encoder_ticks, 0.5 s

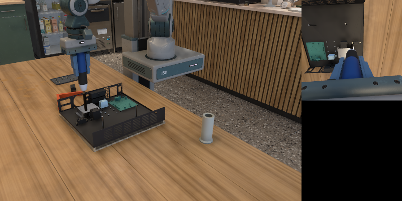R joints 46 38 -33 87 22 62 -88, 270 -524 981, 0 0 -100, 7 -100 0, 33. Torso joints 505. Base. Camera 1146 -868 1304, -72 54 -43, 59 80 0
2575,2476,1675,3034,2298,2758,1045,33,505,0,0,2048

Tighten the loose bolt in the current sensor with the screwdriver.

2577,2480,1677,3038,2300,2750,1042,23,505,0,0,2048
